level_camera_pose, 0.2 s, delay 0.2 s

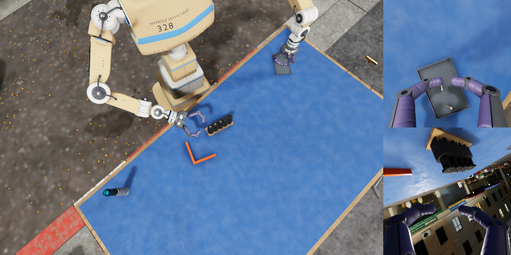R 8 976 283, 92 31 -25, 37 -42 83, 40, tips 0 -29 130, 0 28 131. L 484 1087 697, -6 97 -22, -96 0 27, 13, tips 0 15 130, 0 -15 131. Base. Camera 1136, -5 96 28, 100 5 0
R502744321592531475537458583040t500500500i500500500 L621772424494597478404500527013t500500500i500500500 B500500500

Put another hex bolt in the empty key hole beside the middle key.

L627780430498600492403500525013
